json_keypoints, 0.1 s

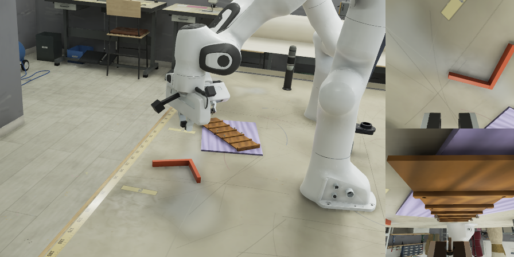R 498 -40 72, -48 51 -71, -73 -68 1, 6. L 481 470 200, 0 0 -100, 68 -74 0, 17. Camera 202 1715 701, 19 -91 -37, -97 -23 7
{"right": {"points": [556.0, -101.0, 157.4, 507.4, -30.9, 72.0, 488.5, -48.5, 72.3]}, "left": {"points": [481.1, 469.4, 320.2, 493.7, 456.2, 200.2, 468.9, 483.0, 200.2]}}

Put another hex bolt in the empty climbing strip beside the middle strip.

{"right": {"points": [556.4, -75.6, 139.6, 501.5, -0.5, 63.1, 486.7, -13.9, 63.2]}, "left": {"points": [481.1, 469.4, 320.1, 493.6, 456.2, 200.1, 468.9, 483.1, 200.1]}}
